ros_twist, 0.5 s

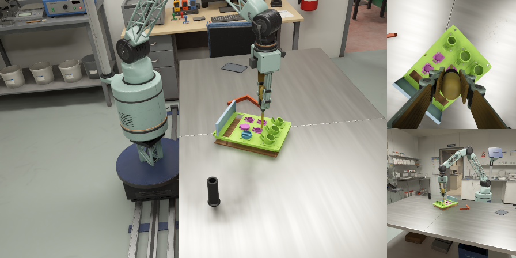R -71 -817 952, 1 1 -100, -72 -70 -1, 34. Base. Camera -1257 -1310 1708, 66 49 -57, 55 -83 -9

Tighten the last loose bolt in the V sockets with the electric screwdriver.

twist: {linear: {x: 0.000, y: 0.000, z: 0.000}, angular: {x: 0.00, y: 0.01, z: 0.00}}
gripper: {position: 0.025}
cmd_vel: {linear: {x: 0.000, y: 0.000}, angular: {z: 0.000}}
